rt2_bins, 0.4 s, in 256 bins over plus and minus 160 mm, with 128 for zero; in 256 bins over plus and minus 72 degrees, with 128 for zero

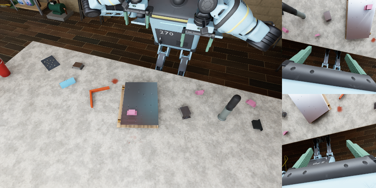R 317 -182 368, 0 0 -100, 0 -100 0, 110. L 406 148 359, 0 0 -100, 0 -100 0, 110. Base. Camera 1094 143 857, -55 -23 -81, -34 94 -3

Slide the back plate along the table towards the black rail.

0 128 128 128 128 128 128 0 128 128 128 128 128 128 0 126 178 128
